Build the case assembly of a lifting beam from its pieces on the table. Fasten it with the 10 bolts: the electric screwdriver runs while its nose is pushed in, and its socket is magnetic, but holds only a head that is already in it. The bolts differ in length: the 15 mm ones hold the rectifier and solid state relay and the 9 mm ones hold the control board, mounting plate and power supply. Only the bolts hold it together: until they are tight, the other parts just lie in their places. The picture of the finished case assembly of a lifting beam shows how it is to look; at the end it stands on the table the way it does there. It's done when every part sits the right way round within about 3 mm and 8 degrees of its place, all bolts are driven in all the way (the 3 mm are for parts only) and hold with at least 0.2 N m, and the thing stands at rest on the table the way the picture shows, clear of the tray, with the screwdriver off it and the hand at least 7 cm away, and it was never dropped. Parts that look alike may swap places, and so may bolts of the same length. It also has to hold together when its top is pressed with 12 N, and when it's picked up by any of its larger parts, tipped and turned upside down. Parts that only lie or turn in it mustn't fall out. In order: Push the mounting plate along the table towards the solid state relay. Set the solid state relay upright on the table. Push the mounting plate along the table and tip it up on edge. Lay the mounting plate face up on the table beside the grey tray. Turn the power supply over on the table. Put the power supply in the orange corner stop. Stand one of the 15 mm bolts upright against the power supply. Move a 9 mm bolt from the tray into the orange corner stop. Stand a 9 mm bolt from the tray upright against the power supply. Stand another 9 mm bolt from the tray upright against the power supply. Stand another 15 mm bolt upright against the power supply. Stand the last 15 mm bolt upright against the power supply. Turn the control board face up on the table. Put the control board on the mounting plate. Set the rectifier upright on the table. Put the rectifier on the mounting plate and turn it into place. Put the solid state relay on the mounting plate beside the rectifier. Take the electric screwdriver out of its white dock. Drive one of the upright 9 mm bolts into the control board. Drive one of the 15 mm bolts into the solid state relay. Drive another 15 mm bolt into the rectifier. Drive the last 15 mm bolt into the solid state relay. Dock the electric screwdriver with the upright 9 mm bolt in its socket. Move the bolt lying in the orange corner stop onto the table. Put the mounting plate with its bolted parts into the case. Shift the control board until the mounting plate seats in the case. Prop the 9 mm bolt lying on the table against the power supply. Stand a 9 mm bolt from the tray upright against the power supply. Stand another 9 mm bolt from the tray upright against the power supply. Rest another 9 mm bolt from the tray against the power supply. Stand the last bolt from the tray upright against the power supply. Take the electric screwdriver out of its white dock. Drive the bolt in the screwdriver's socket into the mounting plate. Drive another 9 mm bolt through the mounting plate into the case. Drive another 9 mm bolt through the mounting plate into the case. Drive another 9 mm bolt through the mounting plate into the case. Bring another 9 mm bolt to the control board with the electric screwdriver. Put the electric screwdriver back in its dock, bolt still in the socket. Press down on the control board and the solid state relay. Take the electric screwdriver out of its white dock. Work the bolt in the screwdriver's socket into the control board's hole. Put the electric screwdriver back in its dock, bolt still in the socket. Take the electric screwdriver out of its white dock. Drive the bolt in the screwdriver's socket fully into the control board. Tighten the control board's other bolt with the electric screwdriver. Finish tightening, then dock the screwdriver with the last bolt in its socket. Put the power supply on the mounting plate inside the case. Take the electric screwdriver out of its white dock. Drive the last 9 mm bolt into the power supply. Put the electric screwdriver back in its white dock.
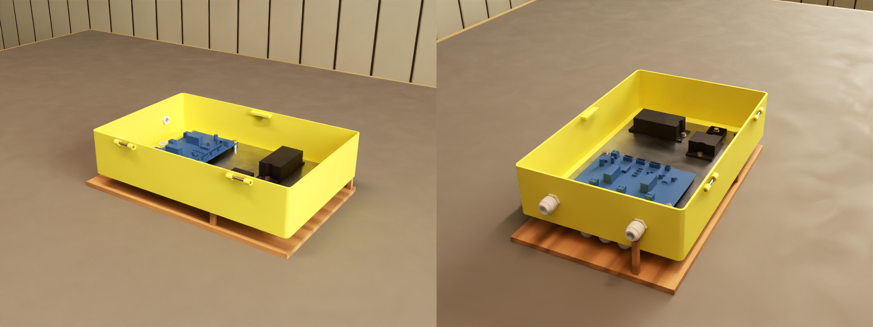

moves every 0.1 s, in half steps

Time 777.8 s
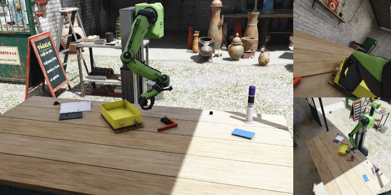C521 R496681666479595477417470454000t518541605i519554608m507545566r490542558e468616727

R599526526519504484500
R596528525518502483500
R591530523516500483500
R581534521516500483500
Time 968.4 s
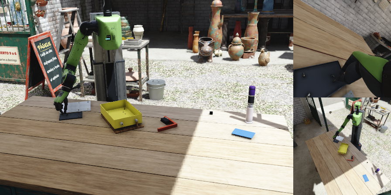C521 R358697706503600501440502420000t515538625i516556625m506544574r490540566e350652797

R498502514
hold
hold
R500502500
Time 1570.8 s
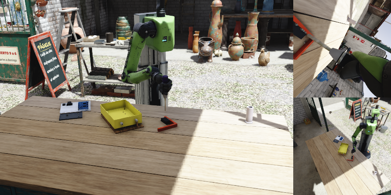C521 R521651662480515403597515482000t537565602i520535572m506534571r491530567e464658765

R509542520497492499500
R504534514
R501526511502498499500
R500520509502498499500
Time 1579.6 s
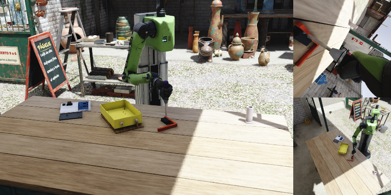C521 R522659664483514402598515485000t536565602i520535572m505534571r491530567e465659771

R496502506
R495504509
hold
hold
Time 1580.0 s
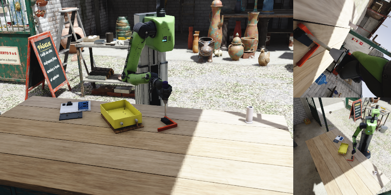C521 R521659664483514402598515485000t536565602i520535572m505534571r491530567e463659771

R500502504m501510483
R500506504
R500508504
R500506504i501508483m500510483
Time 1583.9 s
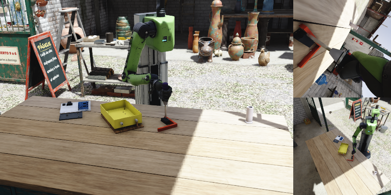C521 R521661664483514402598514485000t537565602i519535572m505534571r491530567e464659772

R500506496
hold
R501506497
hold
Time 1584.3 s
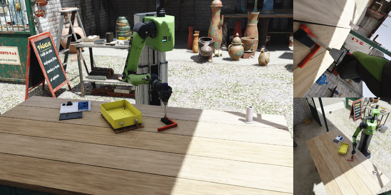C521 R521662664483515402598514485000t536565602i519535572m505534571r491530567e464659772

hold
Rm501510483
R498504496
R500504500t497509495
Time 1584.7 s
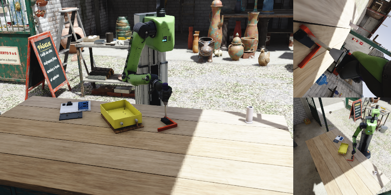C521 R521662664483515403598514485000t536565602i519535572m506534571r491530567e464659772

R501502502i502508483m500510483
R501500502
R500498500
R499494498
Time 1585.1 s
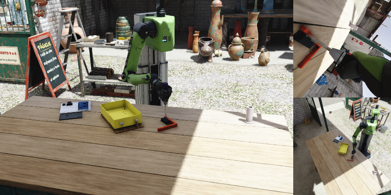C521 R521661665484515403598514486000t536565603i520535572m506534571r491530567e464659772

R499486498
R499474498
R501468502
R501470502
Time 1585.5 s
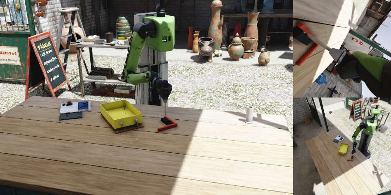C521 R521657664483514402598515485000t536565603i520535572m506534571r491530567e463659771

R499480503
R499490503501500502500
hold
R502498504502500499500
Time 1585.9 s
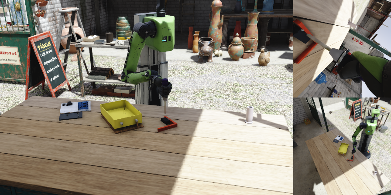C521 R521655664483514402598515485000t536565603i520535572m506534571r491530567e463659770

hold
hold
hold
hold
Rm499510483
Rt498509494
hold
hold
hold
hold
Rm500510483
hold
hold
hold
hold
hold
Rt497509494
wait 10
Rt497509495
hold
hold
hold
hold
hold
Rm501510484
hold
hold
hold
hold
Rm500510483
hold
hold
hold
hold
Rm499510483
hold
hold
Rt497510494
hold
hold
hold
Rt497510493
hold
hold
Rm500510483
hold
hold
hold
hold
hold
hold
hold
Rt497509494
hold
hold
hold
Rt497509495
hold
hold
hold
Rr498513484
hold
hold
hold
hold
hold
hold
Rm501510483
hold
hold
Rr499512483
Rm500510483
hold
Rt498509494
hold
hold
hold
hold
Rm499510483
hold
Rt497509494
hold
hold
hold
Rt497509495
R499502507
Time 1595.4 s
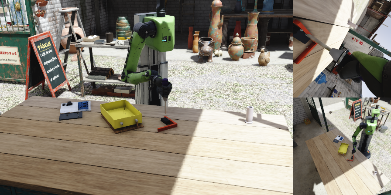C521 R521655664483514402598515485000t537565602i520535572m505534571r491530567e463659770

R497504508
Rm500510483
hold
R500510504
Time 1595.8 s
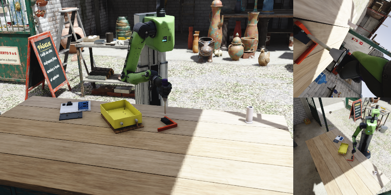C521 R521656664483514402598515485000t537565602i520535572m505534571r491530567e462659770

R500524504503498501500
R500526504
R500518504
R500510504
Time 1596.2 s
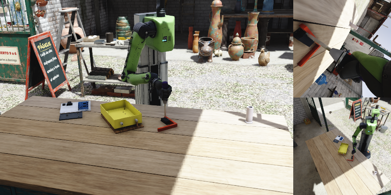C521 R521660664483514402598515486000t537565602i520535572m505534571r491530567e463659772

R500506504
R500504504
hold
hold
Rr499512482
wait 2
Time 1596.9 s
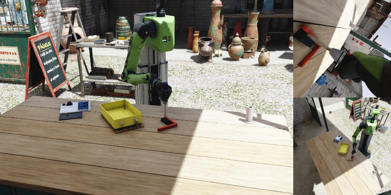C521 R521661664484514402598515486000t537565602i520535572m505534571r491530567e463659772

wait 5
Ri501508483
R502498504
hold
hold
Rt497510494m501510483
Ri502508483
hold
Rr499513483
hold
Rt497510493m500510483
hold
hold
hold
hold
R500500504
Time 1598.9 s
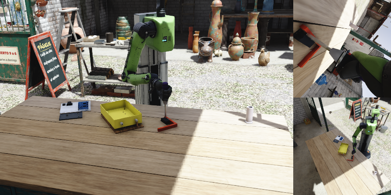C521 R521661664483514402598515486000t536565602i519535572m506534571r491530567e464659772

R500504504
R499504503m499510483
R498502501
R500502500
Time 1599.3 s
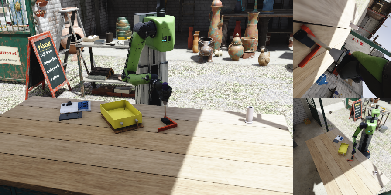C521 R521661664483514402598515486000t536565602i519535572m505534571r491530567e464659772

R501502497
hold
R501504497
Rt498509494
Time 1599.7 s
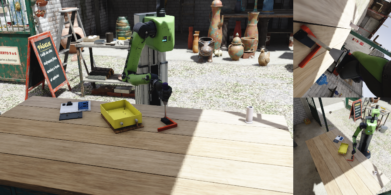C521 R521662664483515403598515485000t536565602i519535572m505534571r491530567e464659772

R500506496
R501506497
R501506497m500510483
hold
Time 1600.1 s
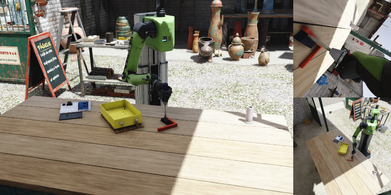C521 R521662664483515403598515486000t537565602i519535572m505534571r491530567e464660772

Rr498512483
R501502497
R500500500t497509495
R501498502
R502498504
R502496504
R501490502m501510483
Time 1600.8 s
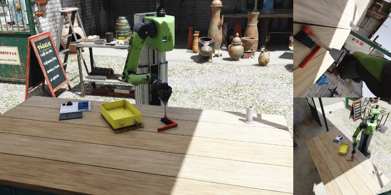C521 R521662665483515402598516486000t536565603i519535572m505534571r491530567e464660773

R501482502
R499472503499500498500
R499470503r499513483
R500470504
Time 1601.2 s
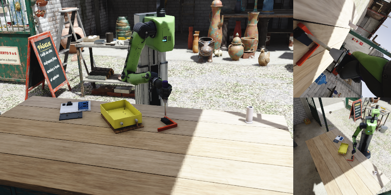C521 R521658665483514402598515486000t536565603i519535572m506534571r491530567e463659771

R500480504
hold
R499498503i502508483m500510483
Rt497509494
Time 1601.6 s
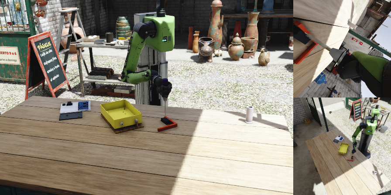C521 R521655665483514402598515485000t537565603i520535572m506534571r491530567e463659770

hold
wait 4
Rm499510483
hold
hold
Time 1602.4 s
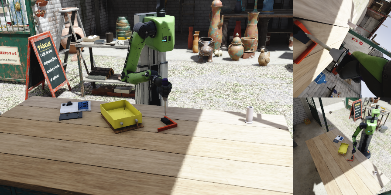C521 R521655665483513402598515485000t536565602i520535572m505534571r491530567e463659770

hold
hold
hold
hold
hold
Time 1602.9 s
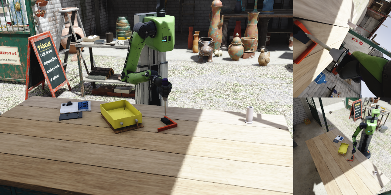C521 R521655665483513402598515485000t536565602i520535572m505534571r491530567e463659770

Rt498509494
Rm500510484
hold
hold
hold
hold
hold
hold
Rt497509495
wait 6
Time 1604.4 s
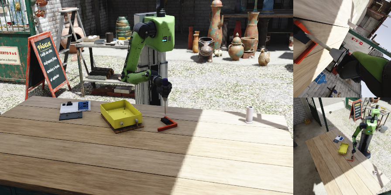C521 R521655665483513402598515485000t537565603i520535572m505534571r491530567e463659770

hold
Rm501510483
hold
hold
hold
Rm500510483
Rt497509494
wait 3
Rt497509494r499513484
hold
hold
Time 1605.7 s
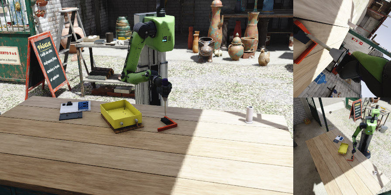C521 R521655665483513402598515485000t537565602i520535572m505534571r491530567e463659770

Rm499510483
hold
hold
hold
hold
hold
Rt497509495
Rr499512483
Rm500510483
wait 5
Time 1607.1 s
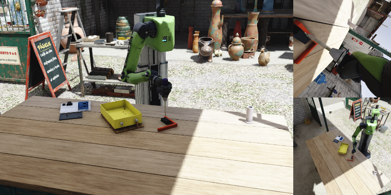C521 R521655665483513402598515485000t537565602i520535572m505534571r491530567e463659770

hold
hold
hold
hold
Rr498512483
hold
hold
hold
hold
hold
hold
Rt497509494
Rr499512483
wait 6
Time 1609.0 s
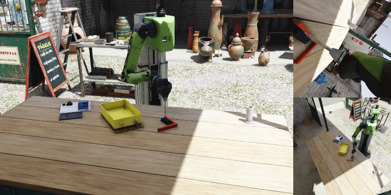C521 R521655665483513402598515485000t537565602i520535572m505534571r491530567e463659770

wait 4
Rm501510483
hold
hold
hold
Rm500510483r499512482
hold
hold
hold
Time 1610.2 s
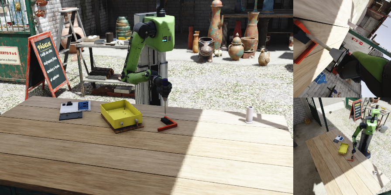C521 R521655665483513402598515485000t537565602i520535572m506534571r491530567e463659770

hold
hold
Rt498509495
hold
Rm499510483
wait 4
Rr499513483
Rt497510493
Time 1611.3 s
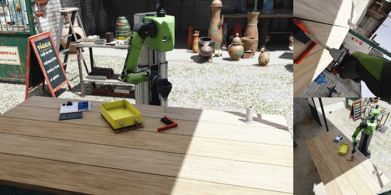C521 R521655665483513402598515485000t537565603i520535572m505534571r491530567e463659770

hold
hold
hold
Rm500510483
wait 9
Rt497509495
hold
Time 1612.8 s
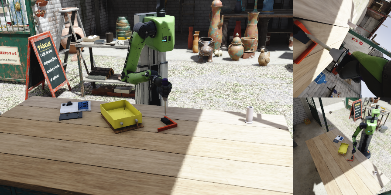C521 R521655665483513402598515485000t537565603i520535572m505534571r491530567e463659770

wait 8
Rt497510494
hold
hold
Rr498513483
